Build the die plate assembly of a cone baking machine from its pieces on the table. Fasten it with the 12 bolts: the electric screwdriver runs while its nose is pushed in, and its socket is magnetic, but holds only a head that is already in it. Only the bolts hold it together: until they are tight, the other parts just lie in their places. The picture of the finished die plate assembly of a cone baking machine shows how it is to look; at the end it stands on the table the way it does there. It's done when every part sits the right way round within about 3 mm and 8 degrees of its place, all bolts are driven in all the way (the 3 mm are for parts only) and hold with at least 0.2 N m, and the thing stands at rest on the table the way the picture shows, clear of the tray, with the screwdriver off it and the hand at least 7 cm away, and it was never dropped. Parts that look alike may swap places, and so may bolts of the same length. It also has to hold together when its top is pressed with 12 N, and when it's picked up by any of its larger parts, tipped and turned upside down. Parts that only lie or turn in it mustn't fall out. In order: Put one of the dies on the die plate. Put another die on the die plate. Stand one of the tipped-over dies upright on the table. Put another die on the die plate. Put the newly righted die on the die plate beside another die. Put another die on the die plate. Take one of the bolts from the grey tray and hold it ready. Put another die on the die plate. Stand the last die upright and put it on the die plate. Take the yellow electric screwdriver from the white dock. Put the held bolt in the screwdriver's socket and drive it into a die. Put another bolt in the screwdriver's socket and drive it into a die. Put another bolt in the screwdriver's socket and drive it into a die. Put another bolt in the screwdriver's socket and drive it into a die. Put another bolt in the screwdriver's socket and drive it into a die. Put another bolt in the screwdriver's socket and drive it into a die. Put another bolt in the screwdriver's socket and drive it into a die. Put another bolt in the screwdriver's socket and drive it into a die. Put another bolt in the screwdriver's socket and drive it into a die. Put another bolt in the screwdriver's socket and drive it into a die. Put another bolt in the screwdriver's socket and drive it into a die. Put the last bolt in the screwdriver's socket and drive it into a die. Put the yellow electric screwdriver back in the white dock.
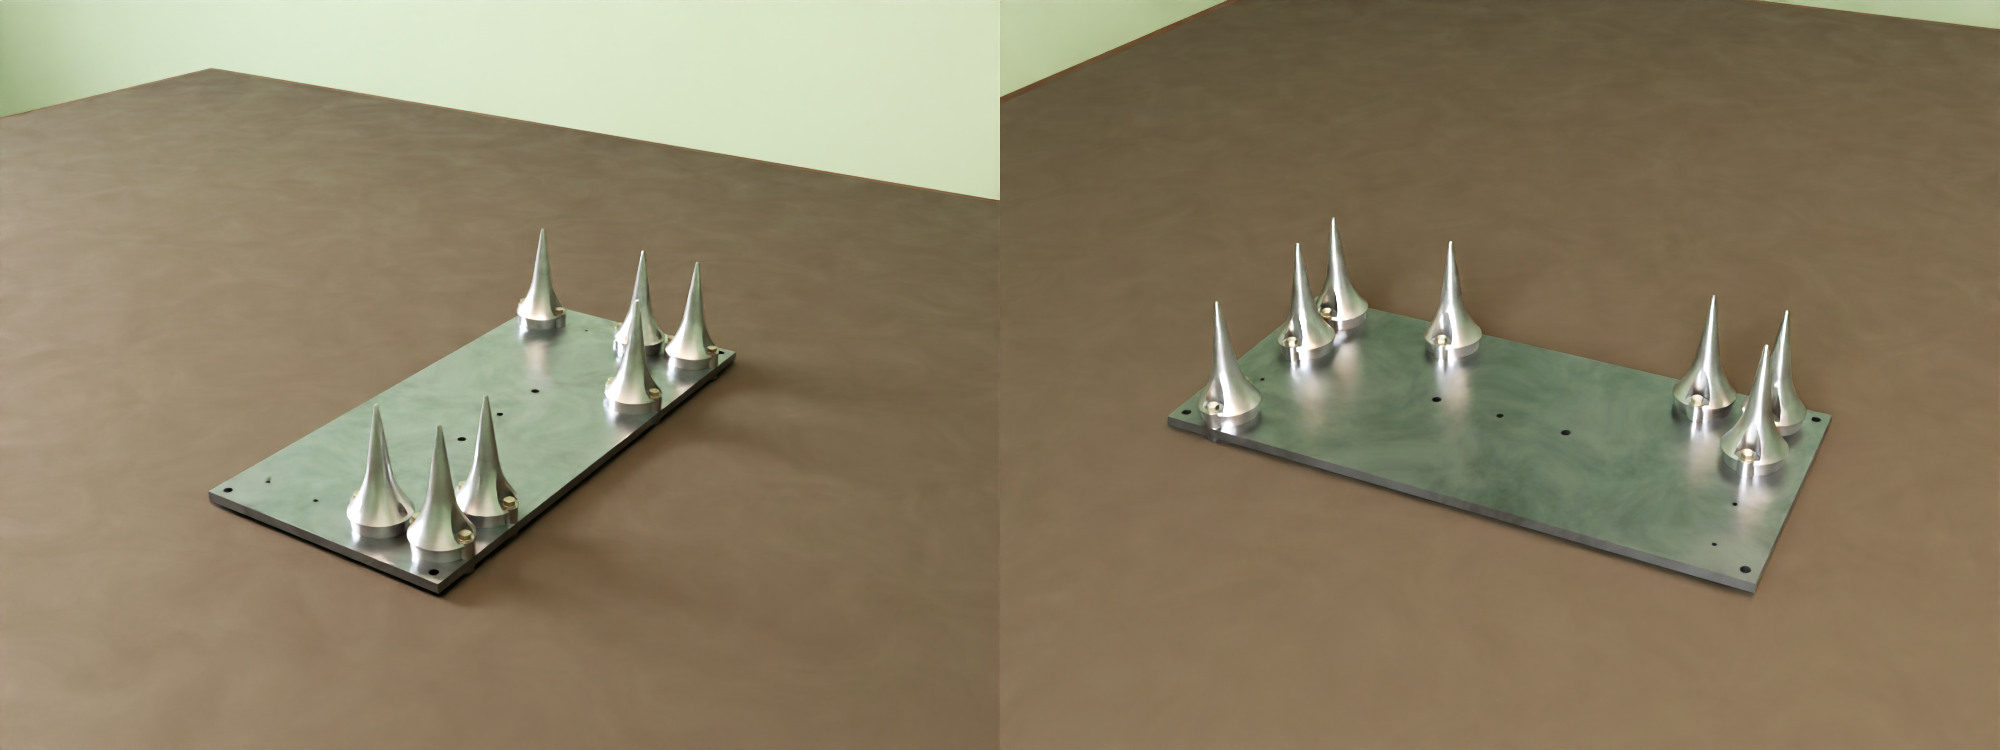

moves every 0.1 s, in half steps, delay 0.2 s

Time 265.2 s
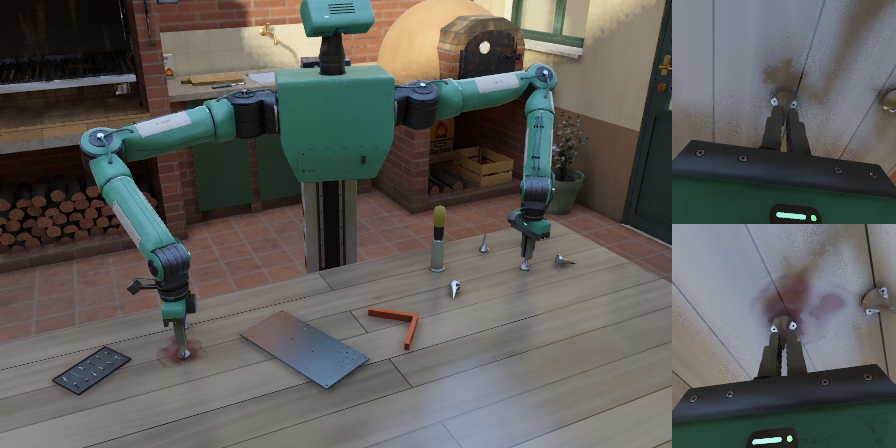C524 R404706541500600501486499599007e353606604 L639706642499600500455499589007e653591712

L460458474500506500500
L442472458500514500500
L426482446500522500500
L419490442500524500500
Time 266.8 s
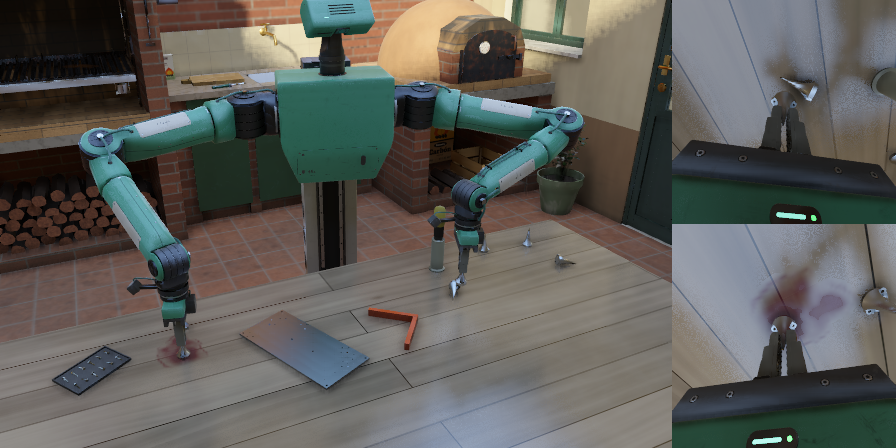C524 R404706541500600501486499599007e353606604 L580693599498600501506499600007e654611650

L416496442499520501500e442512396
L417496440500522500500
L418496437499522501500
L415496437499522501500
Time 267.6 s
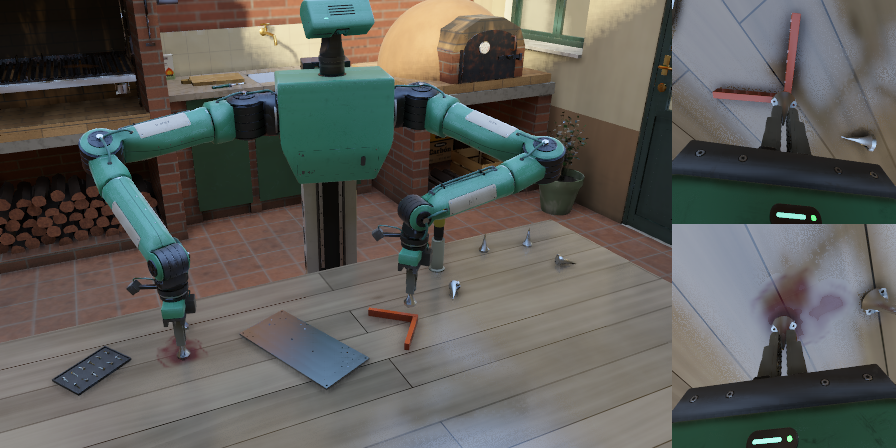C524 R404706541500600501486499599007e352607605 L542693572498600501539500592007e627618607

L420496440497520500500
L419496442499520501500
L417498443499522501500
L421502445499524501500
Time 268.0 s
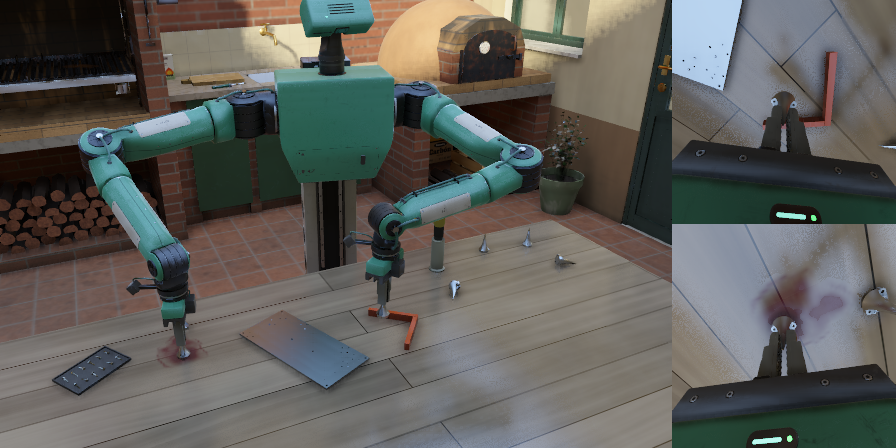C524 R404706541500600501486499599007e353606604 L524692558498600501553500585007e609619594

L430508448497522503500
L449524463497514503500e436512481
L471540478
L490542490
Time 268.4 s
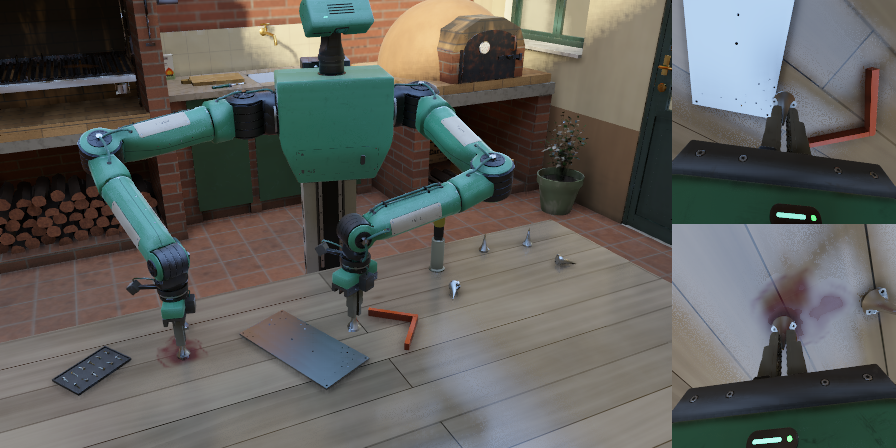C524 R404706541500600501486499599007e352606604 L506693546497600502567501574007e590621586

L501534499
L504518502
hold
hold
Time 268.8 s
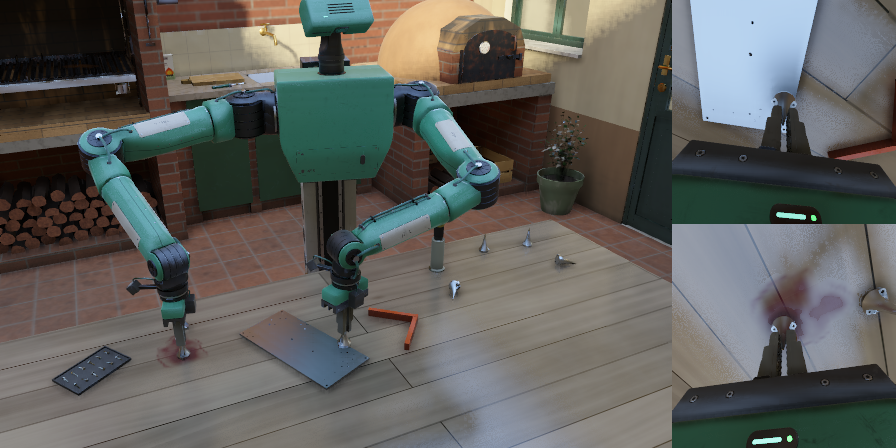C524 R404706541500600501486499599007e353606604 L502701543497600501569502572007e584625585

hold
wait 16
L501500501
L503504500
L503504500
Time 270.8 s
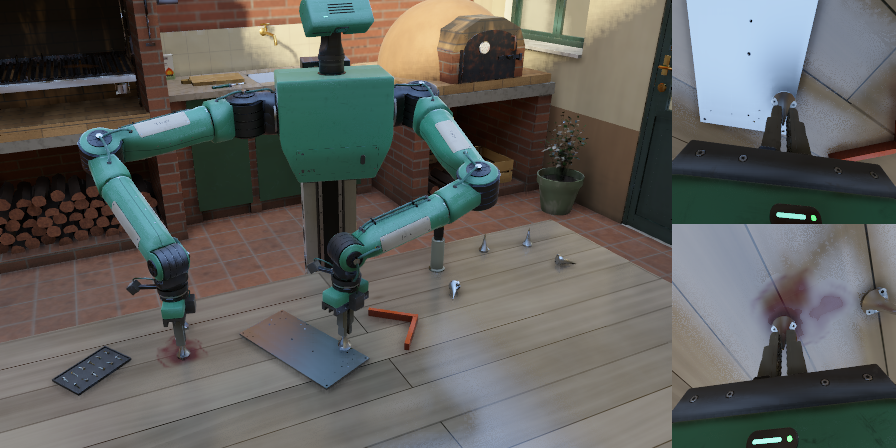C524 R404706541500600501486499599007e353606604 L502702542497600501569502573007e584625585

L501502499
L501500501
L500500503
L501502501
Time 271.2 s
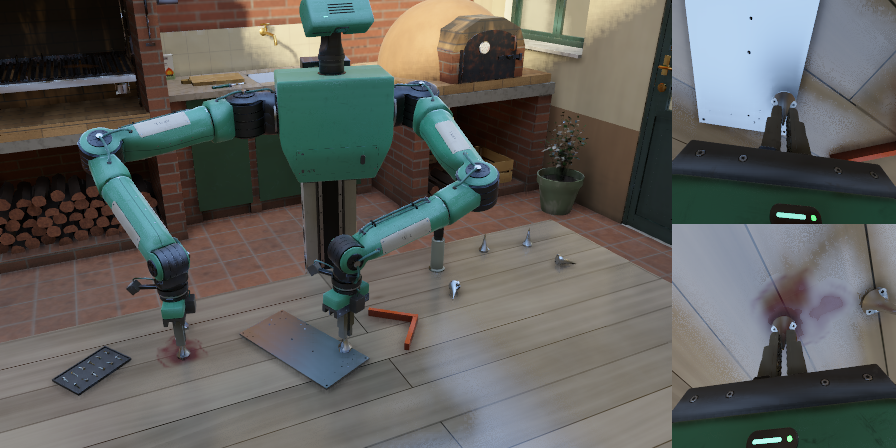C524 R404706541500600501486499599007e353606604 L502703542497600501569502573007e583626585

L501502501
L503502503
L503502503
L503502503501500499500
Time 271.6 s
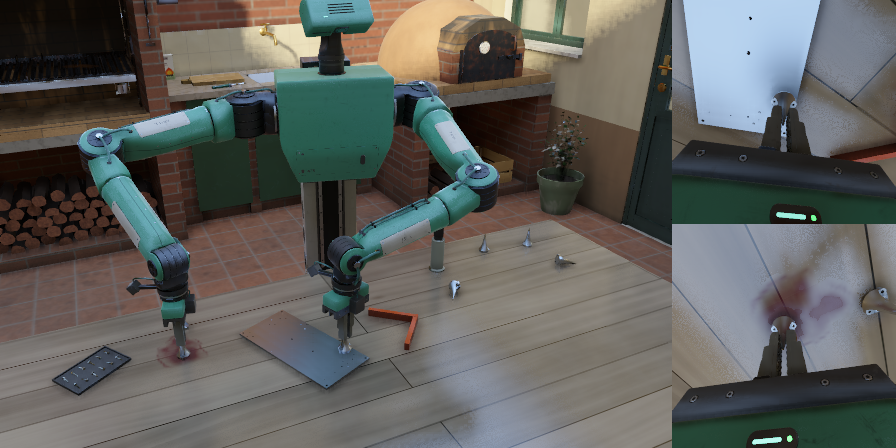C524 R404706541500600501486499599007e353606604 L502704542497600501569502573007e583626585

hold
hold
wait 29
R500490503 L503502503500500500517
R500466503 L504500502
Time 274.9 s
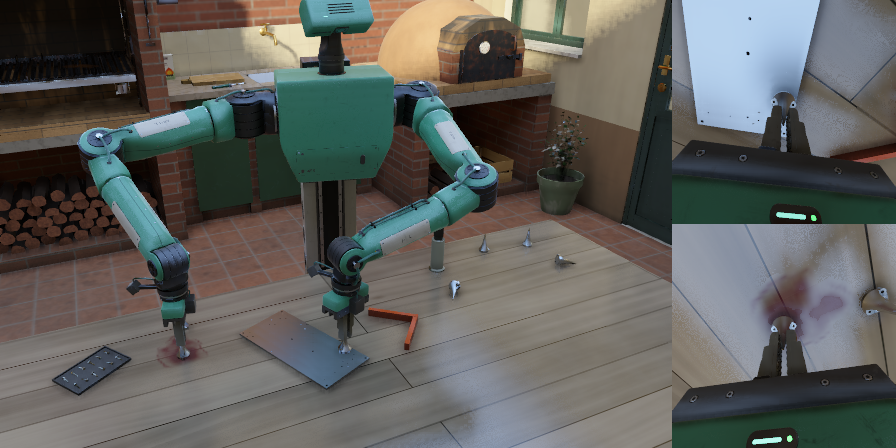C524 R404706541500600501486499599007e353606604 L502704542497600501569501572007e583626585

R508446503499504499500
R524444514500512500500 L500496503
R542454524500524500500 L500494503
R560472529500540500500 L501492501
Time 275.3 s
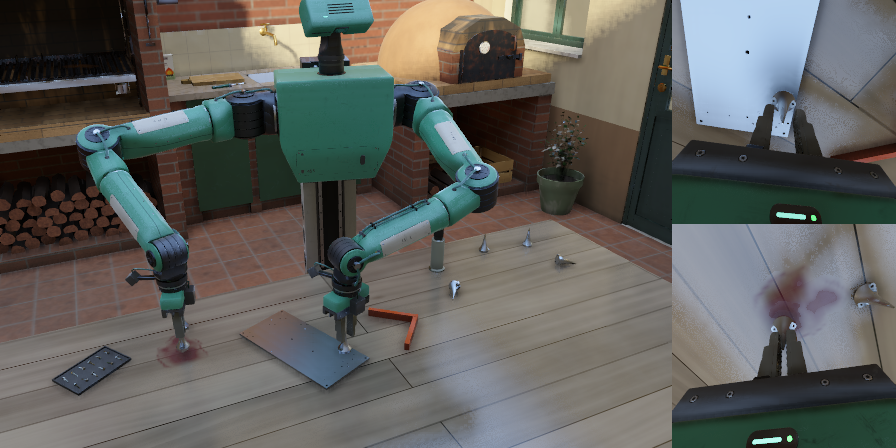C524 R405699542500600500489500599007e351604606 L502705542497600501569501572024e583626585

R571484535500550500500 L501484501
R579488538500552500500 L500464503
R581490540500554500500 L508450509500498500500
R582492541500554500500e531506460 L525452518501494501500
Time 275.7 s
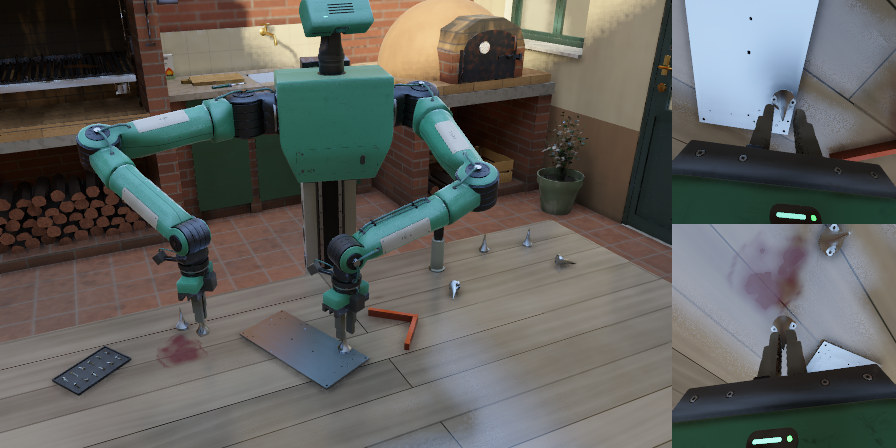C524 R418694548500600500520500598007e352603605 L502702542497600501569501572024e584626585

R579492538500554500500 L540464528504484502500e546480509
R569496534500554500500 L550480536510466505500
R554510529500546500500 L558492542512454508532
R540530523500526500500 L569500548512450508500
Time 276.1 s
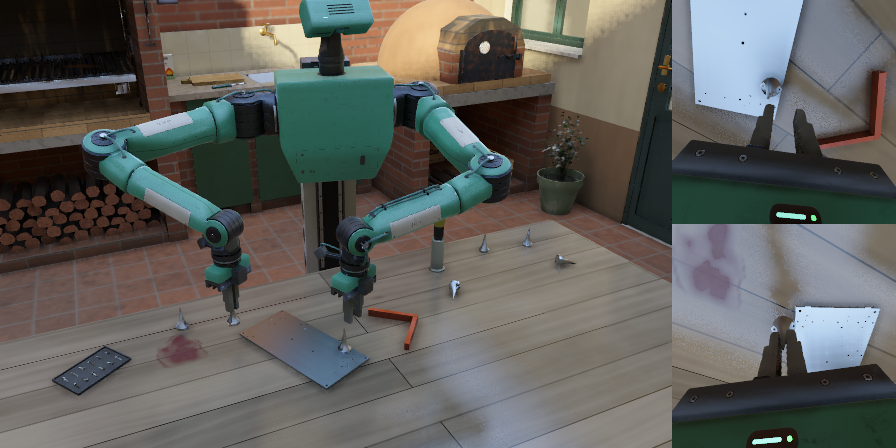C524 R436692556500600500557500582007e358605597 L508693546496600503562500579024e591621586

R526542517 L574504551512450508500
R511538509e516514485 L577504554514448509500e584510556
R501526504 L579504555515448508500
R500510503 L579506555515450508500
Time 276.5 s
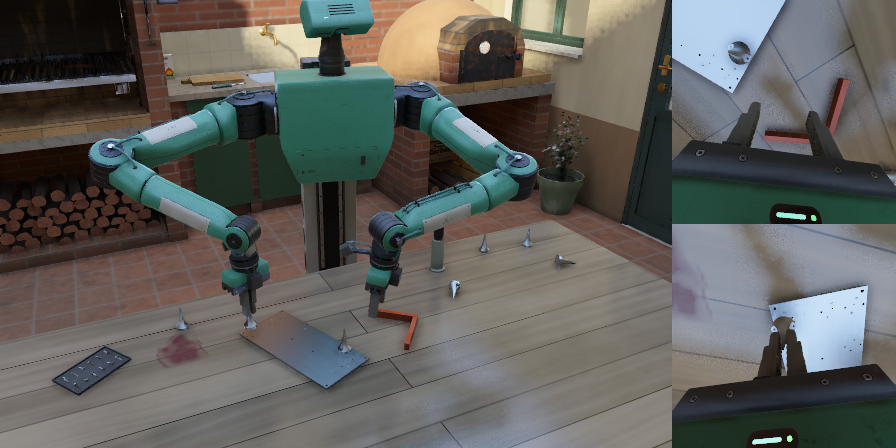C524 R443700560500600501570500571007e363609592 L523693556487599509527495596056e608623595

L577506554514448509500
L579504553512448508500
L579504553514450506500e570494582
L577504554515450508500
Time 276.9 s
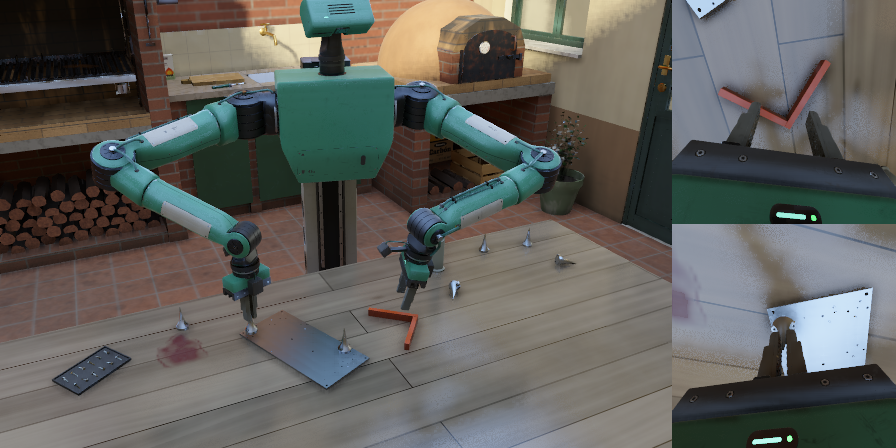C524 R443702560500600501570500571007e364610591 L541695568477597512488485598056e627625610

L576504552514448509500
L576504552512448508500
L576504552512448508500
L576504550514450509500
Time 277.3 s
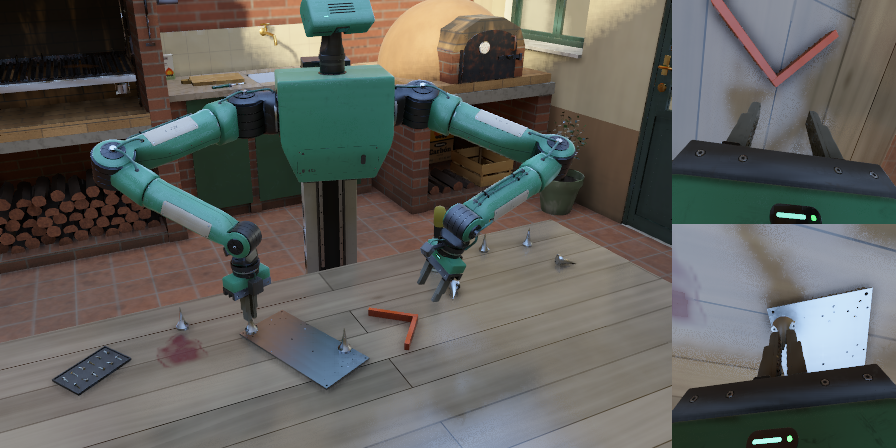C524 R443702560500600501570500571007e364610591 L560696580466593510449472581056e646622636

L577504551514450509500
L574502551512448508500
L573502552515450508500
L572504554522452507500
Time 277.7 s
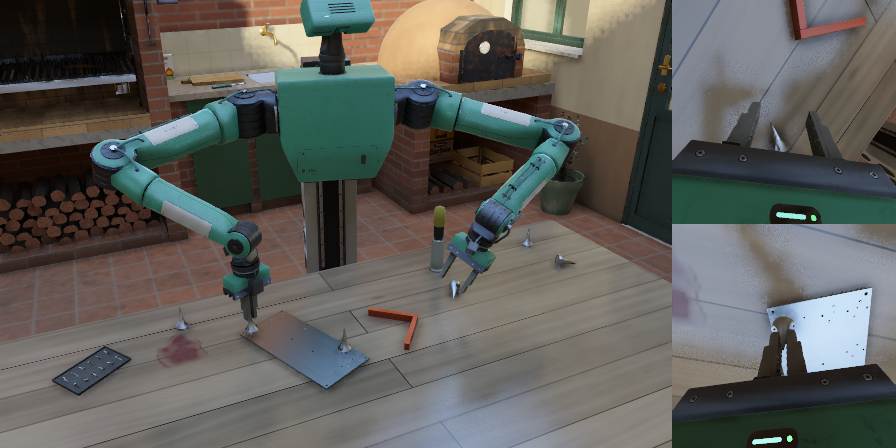C524 R443702560500600501570500571007e364610591 L575697590458590505427463557056e653619653

L573504555528454507500
L576504555531458507500
L577504554532460508500
L577502554535460508500
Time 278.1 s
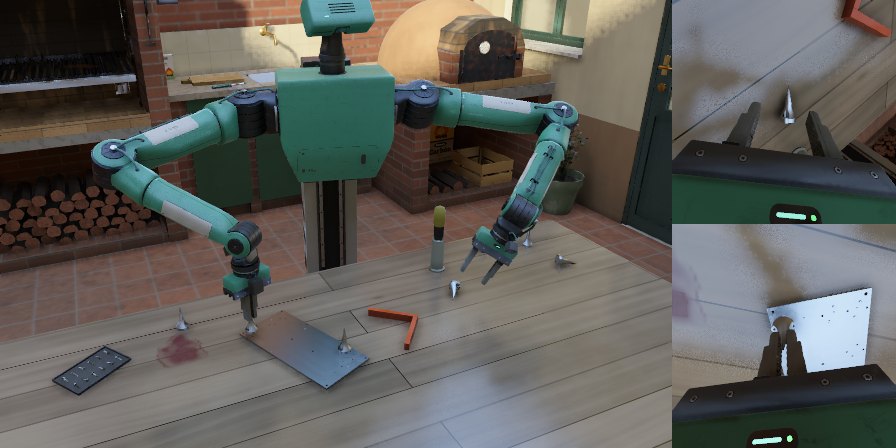C524 R443702560500600500570500571007e364610591 L591698601452587504414452519056e658611672

L579502555535460508500
L577502554534460507500
L577502554534458507500
L577502557534458507500
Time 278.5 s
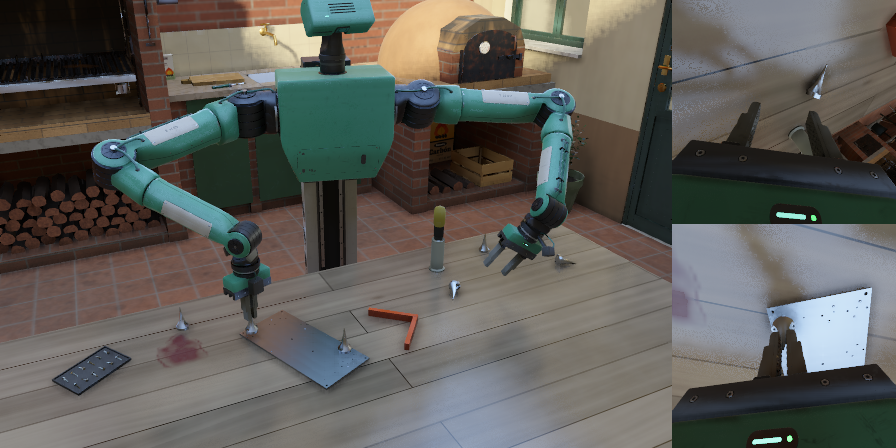C524 R443702560500600501570500571007e364610591 L609699613444582510418447479056e659604683

L576502555534460507500
L574502551534460507500
L576504550535460508500
L576506550535460508500
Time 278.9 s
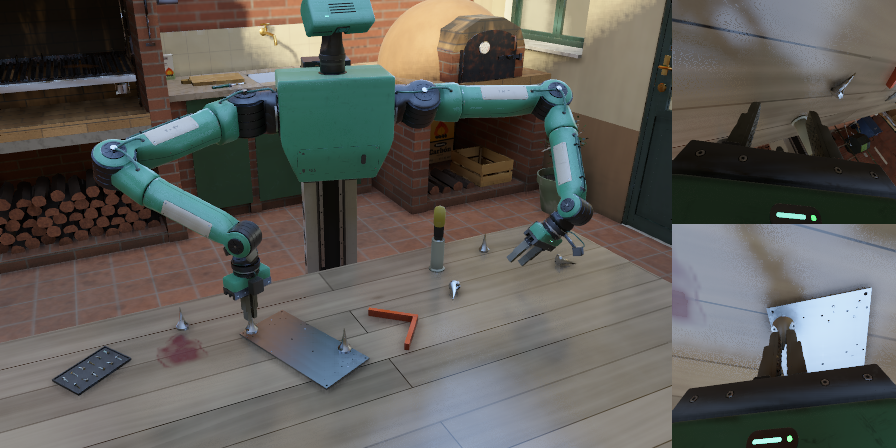C524 R443702561500600500570500571007e364610591 L626699624436576512434453442056e658599690

L574504551534460507500
L574502551534460507500
L574502551534458507500
L569504548532460508500
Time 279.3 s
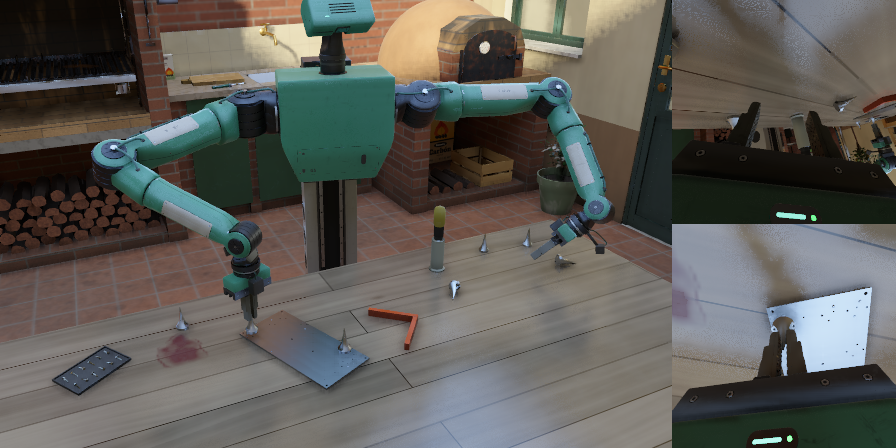C524 R443702560500600501570500571007e364610591 L644701635428569510459469414056e658598692

L562504543531462507500
L551508535530464505500
L541518530525470504500
L533534524514484503500
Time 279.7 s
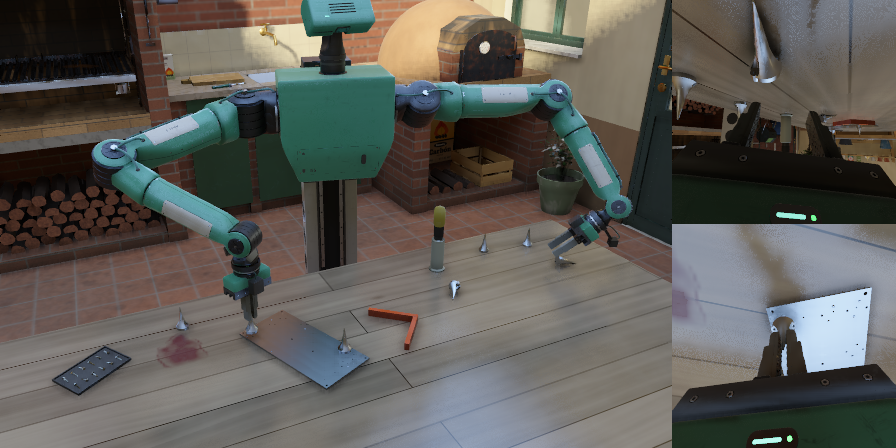C524 R443702560500600500570500571007e364610591 L659702645422563503489491401056e658599691

L523546516
L511544509
L501532504
L497514503
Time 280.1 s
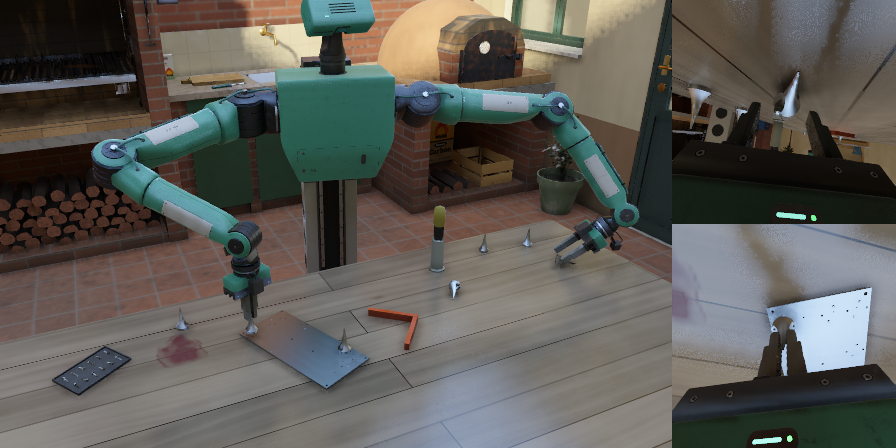C524 R443702560500600500570500571007e364610591 L666710649421561500500500400056e658606686

hold
hold
hold
hold
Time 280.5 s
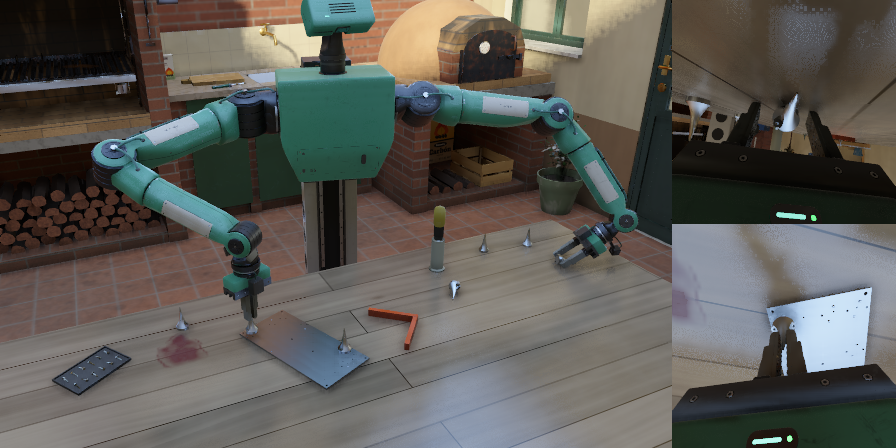C524 R443702560500600500570500571007e364610591 L666713649421561500500500400056e658610684

hold
hold
hold
L499498501
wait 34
L499498501499500499492
R497502500501500504500 L497496500
R496504498503500506500 L497494497500500500460
R497504497 L497496497500500500460
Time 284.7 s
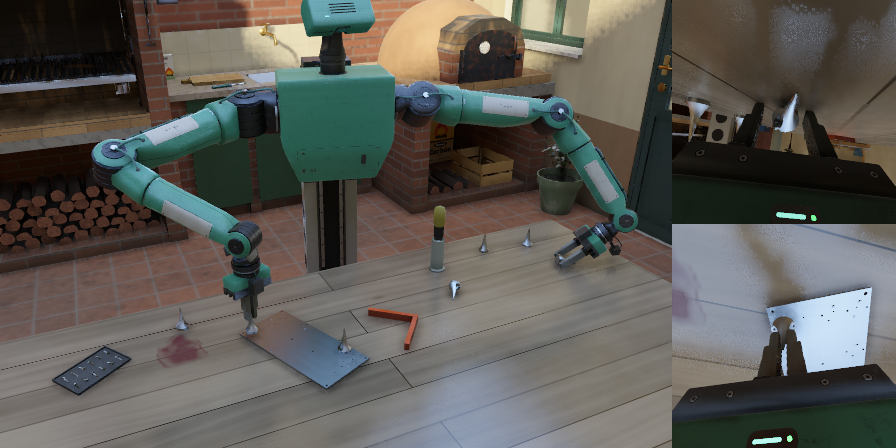C524 R443702560499600501570500571007e364610591 L666713649421562500500500400048e658610684

R497504500 L497498500500500500468
R499502501
R499502501
R499502501
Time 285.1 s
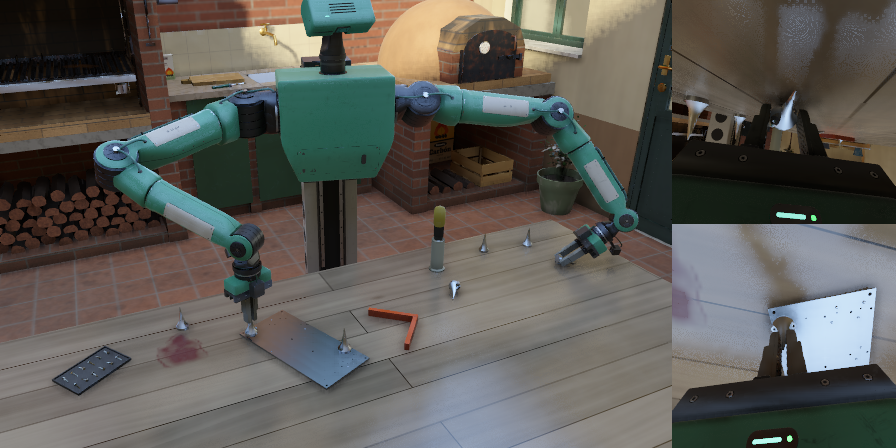C524 R443704560497600502570501571007e365611590 L666713648421562500500500400032e658609684

R497502503
R497502503
R499504501
R499502501
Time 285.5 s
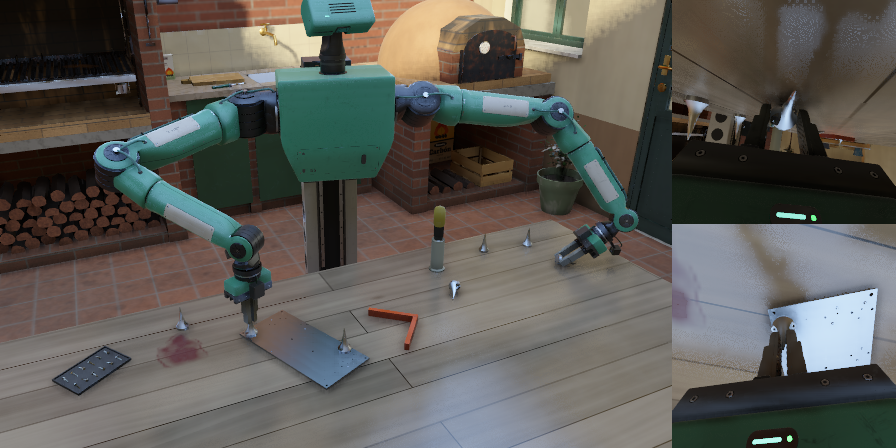C524 R443704560497600502570501571007e365611590 L666713648421561500500500400032e658609684

hold
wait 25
R499502501500500500517 L499496501500500492500
L500496500500500473500
R499500501 L500494500499500460500
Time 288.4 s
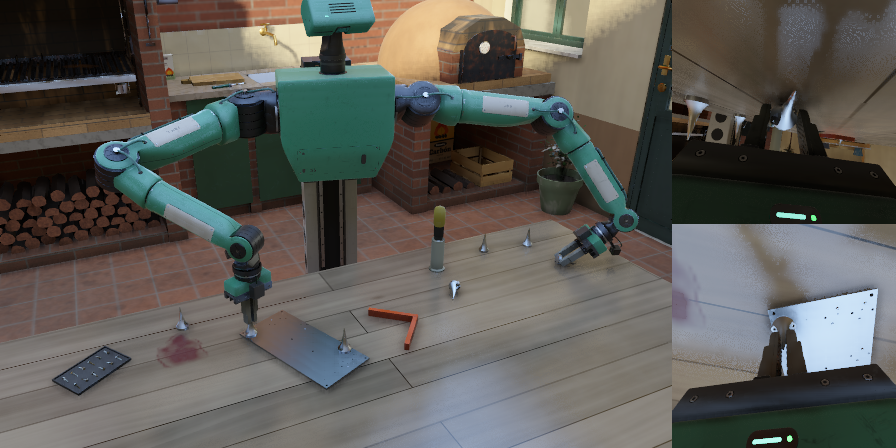C524 R443704560497600502570501571007e366611590 L666713648422562500500500400032e658609684

R499496501 L499494501500500456500
R499494501 L501494501500500456500
R499494501 L501494501499500457500
R499482501 L501496501499500457500
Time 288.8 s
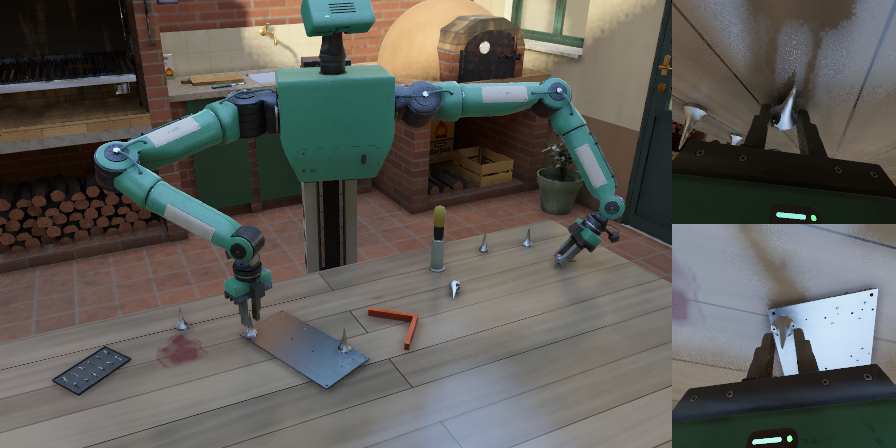C524 R443704560497600502570501571024e366611590 L666713648446584501499500400032e657595695

R497462503 L500496503502500458500
R490446504500502500500 L501496501500500456500
R477438508500506500500 L501496501500500456500
R464446511500516500500 L500496503499500457500
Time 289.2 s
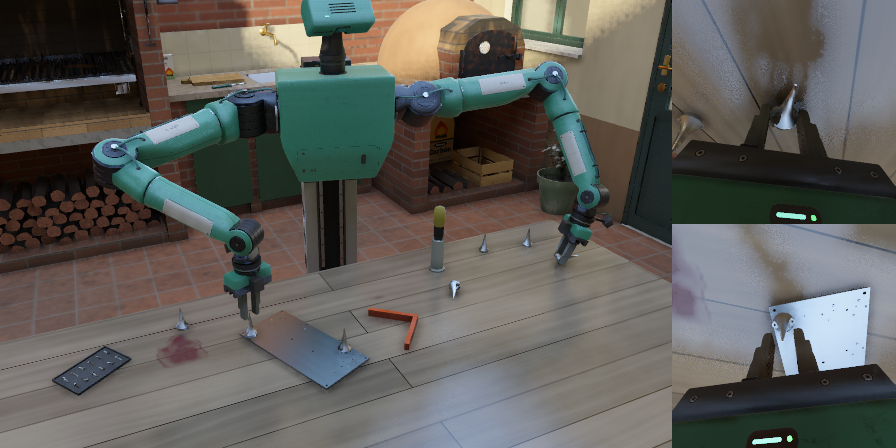C524 R443699560497600502570501571024e365609590 L667713648473596501499501400032e656587700

R453466511499534499500 L500496503499500457500
R443482512499548499512e460486548 L499498499500500465500
R433490516499552499500 L500500497
R427494518499552499500 L500504500
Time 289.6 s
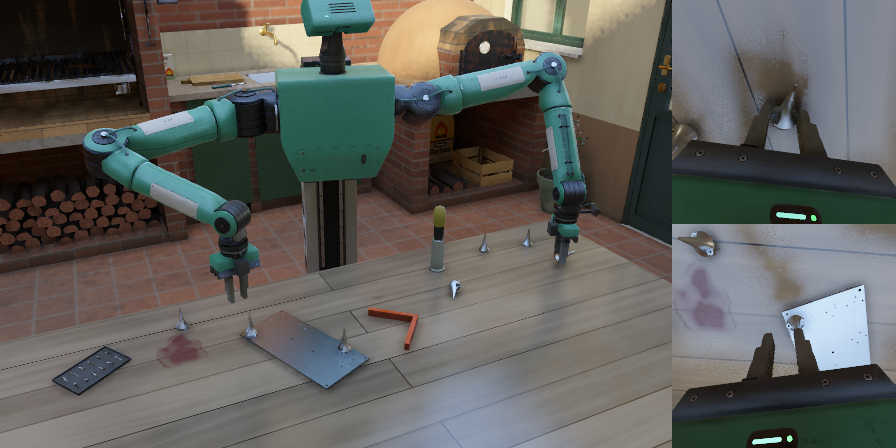C524 R435689562498600501582501557024e357605598 L667712649504600500499500400032e655581701

R423498520499552499500 L496504504
R420500520500550500500 L491500505
R423506520500550500500 L490502504
R427512518497550500500 L491502502
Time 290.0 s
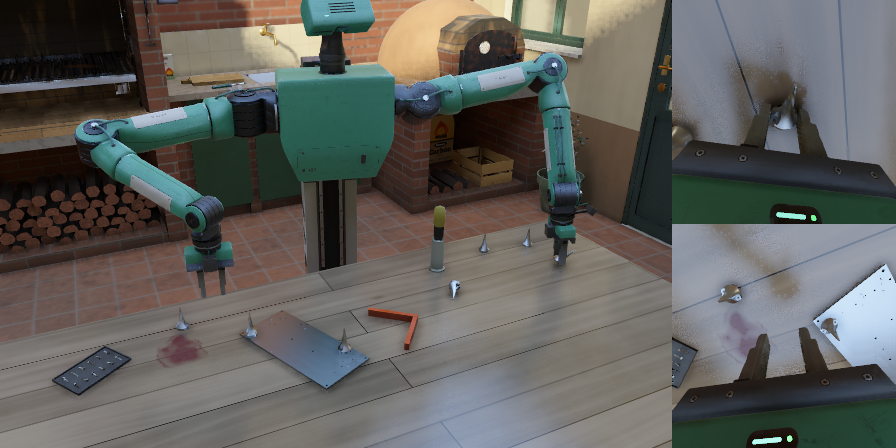C524 R418688566499600501598500520036e347603613 L666713648508600500499500400032e655581700

R433512516497552500500 L490502501500500500500
R440516515499546499500 L490504501
R449526512500536500500 L493504501
R460540510500524500500 L493504501
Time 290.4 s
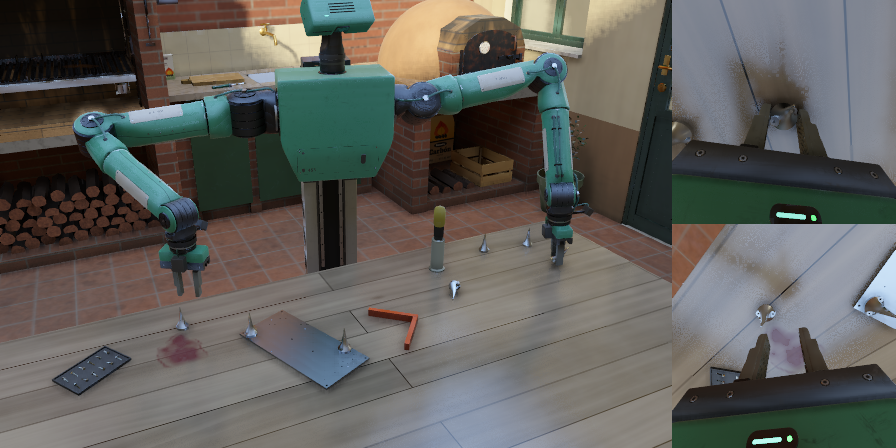C524 R403690570500600500598500481036e340602628 L665714648509600500499500400032e655581700

R477554505 L490504501
R491558502500502500500 L490504501
R499548501
R501530501
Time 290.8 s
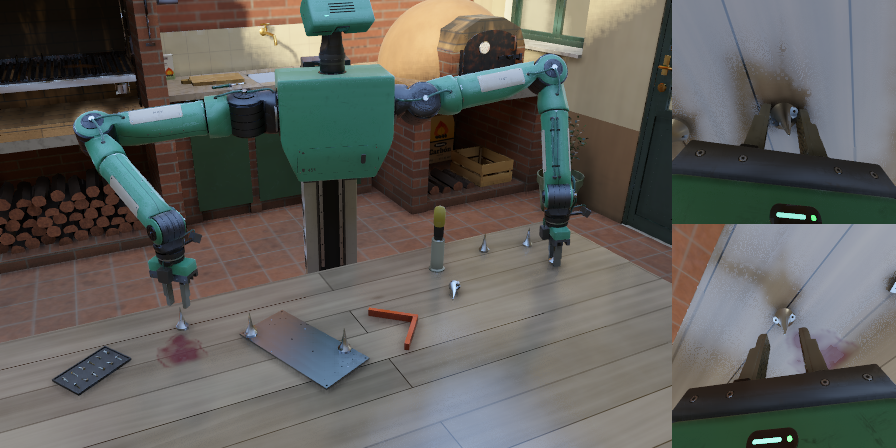C524 R396701571501600500594500467036e339602632 L663715648509600500499500400032e655582699

R501512501
hold
hold
R499498501
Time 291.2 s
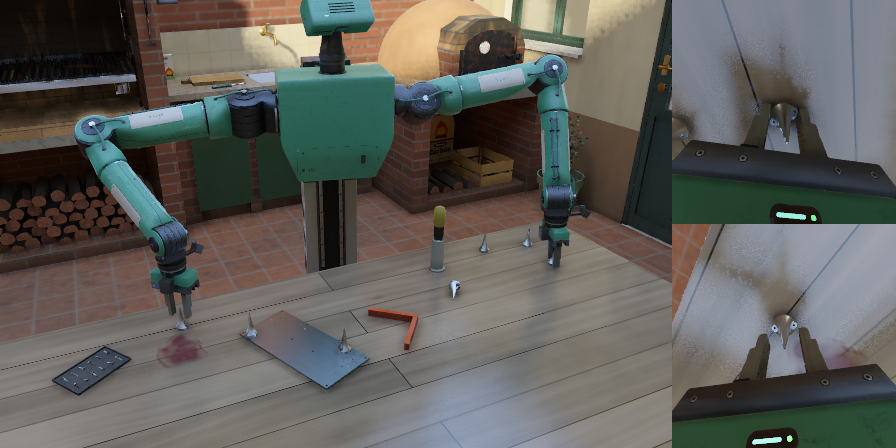C524 R396706571500600500594500467036e340604629 L663715648508600500499500400032e655582699

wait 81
R499500501500500500464 L499498501500500500514
L500496500500500500504
L500496500500500500507
R500498503
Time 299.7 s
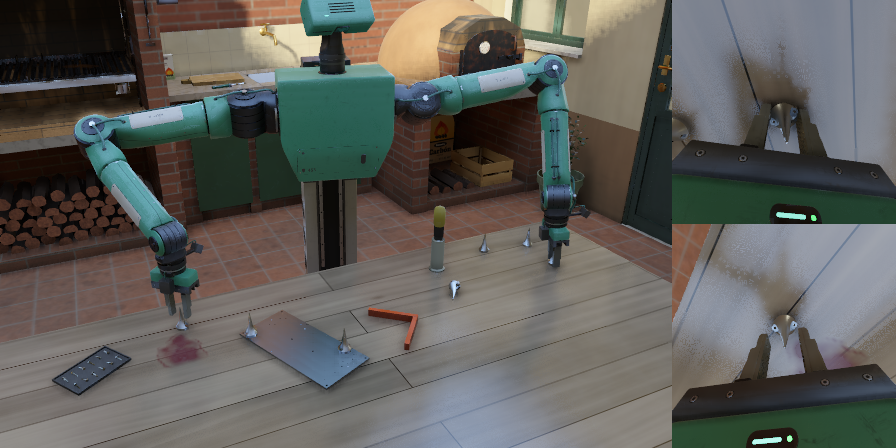C524 R396706571500600500594500467024e340604629 L663715648508600500499500400035e655582699

L499498501
hold
hold
hold
L500494503500496500500
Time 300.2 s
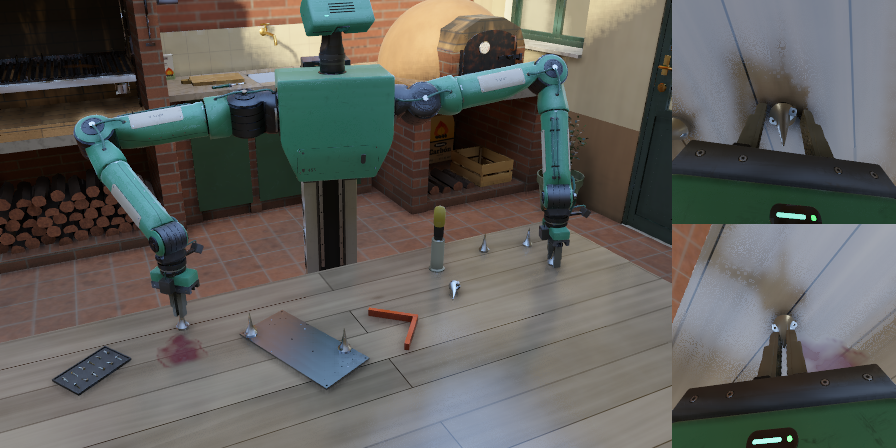C524 R396706571500600501594500467007e340604629 L663715648508600500499500400042e655582699

L500484503499482501500
L501476501497466503494e494490517
Re502496496 L500472503497458506500
L498472504497454506500
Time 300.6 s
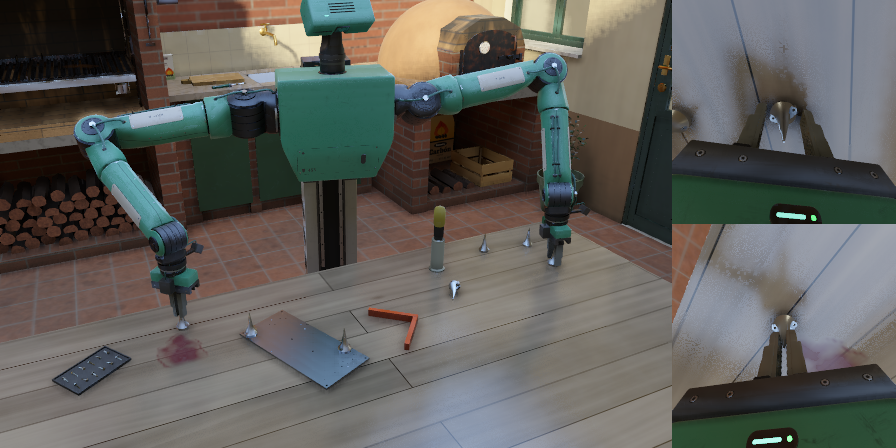C524 R396706571500600501594500467007e340604629 L663713648508600500509500400041e655581700

L499478501498452507500
L499484501498452507500
L500486503497458506500
L497490503498468504500
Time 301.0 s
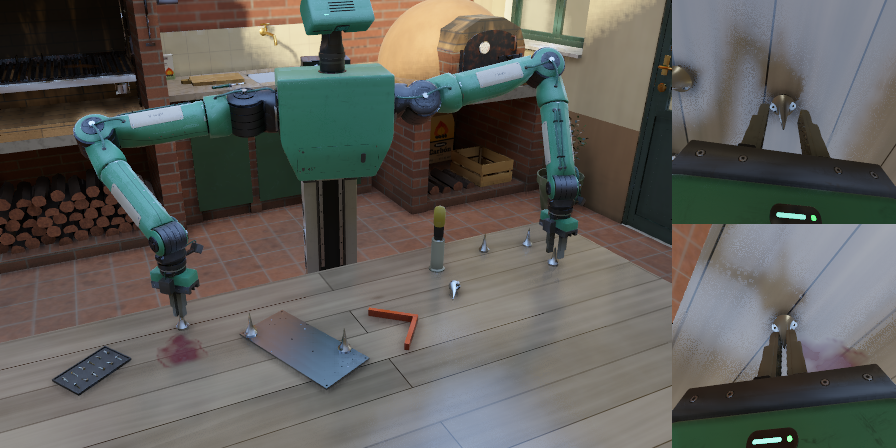C524 R396706571500600501594500467007e340604628 L663708648503600501543499410036e654578703

L499494501500484503500
hold
L499498501500500500500
hold
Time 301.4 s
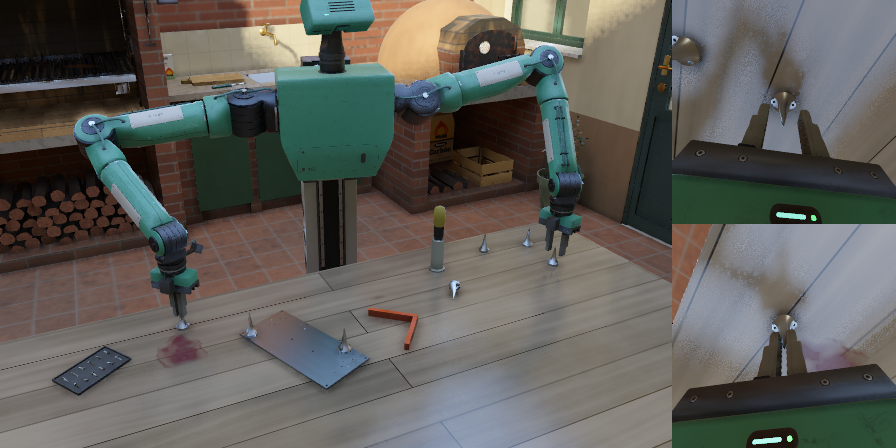C524 R396706571500600500594500467007e340604628 L663706648500600500560500420036e653576704

hold
hold
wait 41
R499486501 L499500501500500500488
R500464503 L499502501
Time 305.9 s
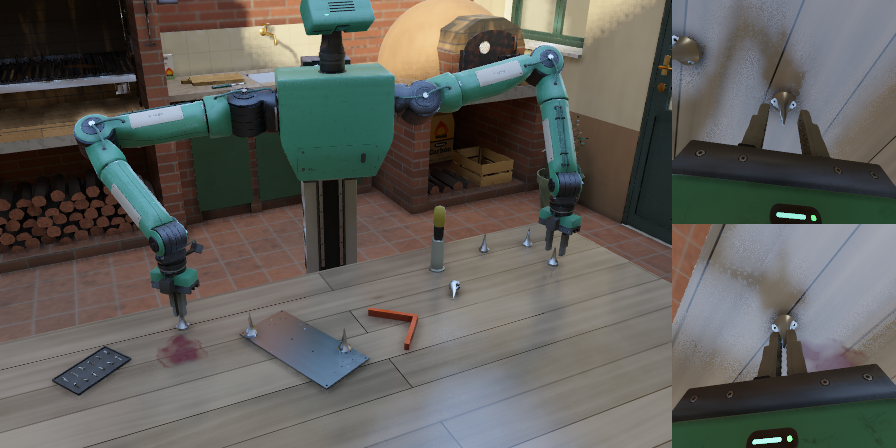C524 R396706571500600500594500467007e340604628 L662706648500600500560500420036e653576704

R511450503500498500500 L499502501500500500464
R530450505500494500500
R548462508500482500500
R563478510500464500500
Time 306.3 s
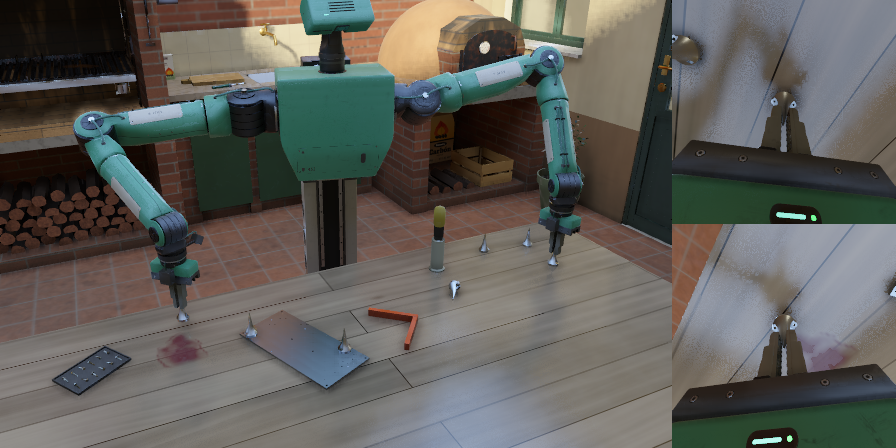C524 R398699571500600500595500468007e340602631 L662706648500600500560500420007e654577704

R576486511500454500500
R589488513500450500500e527506435
R596490515500450500500
R598492515500450500500
